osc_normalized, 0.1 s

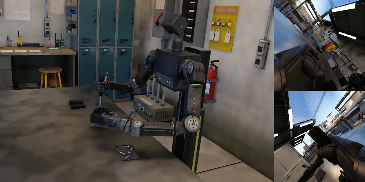R 473 -124 250, -25 97 7, 96 24 17, 0, tips 31 54 86, 16 29 61, 4 27 61, -7 23 58, -17 23 58. L 535 86 157, 4 -99 14, -100 -3 2, 9, tips 15 -24 90, 15 -55 92, 5 -37 62, -8 -34 56, -18 -33 50. Base. Camera 1020 1390 699, -43 -86 -28, -90 43 6

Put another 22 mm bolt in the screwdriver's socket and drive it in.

[0.002, -0.001, -0.005, 0.000, 0.000, 0.000, 1.00, 0.000, 0.000, 0.000, 0.000, 0.000, 0.000, 0.000, 0.000, 0.000, 0.000, 0.000, 0.000, 0.000, 0.000, 0.000, 0.000, 0.000, 0.000, 0.000, 0.000, 0.000, 0.77, 0.000, 0.000, 0.000, 0.000, 0.000, 0.000, 0.000, 0.000, 0.000, 0.000, 0.000, 0.000, 0.000, 0.000, 0.000, 0.000, 0.000, 0.000]
